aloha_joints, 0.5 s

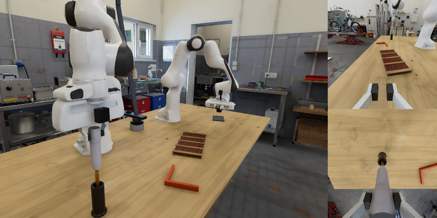R joints -42 -8 7 139 2 48 -36, 447 -631 262, 2 0 -100, 0 100 0, 34. L joints 0 18 -27 145 74 95 17, 446 345 169, 17 -98 -14, -99 -17 0, 14. Camera 904 -931 464, -57 79 -23, 81 59 2
[-0.004, 0.307, -0.476, 2.528, 1.299, 1.660, 0.289, 0.17, -0.733, -0.142, 0.118, 2.430, 0.035, 0.839, -0.635, 0.43]

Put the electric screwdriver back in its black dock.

[-0.005, 0.307, -0.476, 2.528, 1.300, 1.660, 0.288, 0.17, -0.726, -0.045, 0.112, 2.477, 0.025, 0.694, -0.628, 0.31]
